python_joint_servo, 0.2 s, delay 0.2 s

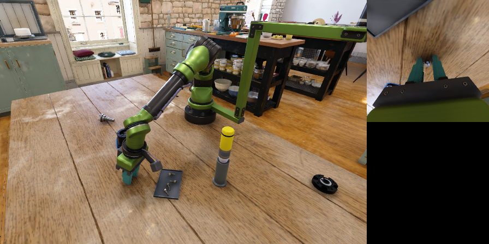R joints -50 54 -37 83 3 59 59, 478 180 18, 14 -22 -97, 87 50 1, 26. Camera 601 621 494, -53 -67 -52, -79 61 1
arm.servo_j([-0.879, 0.935, -0.646, 1.440, 0.046, 1.032, 1.026])
arm.gripper.move(0.026)

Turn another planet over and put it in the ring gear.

arm.gripper.move(0.018)
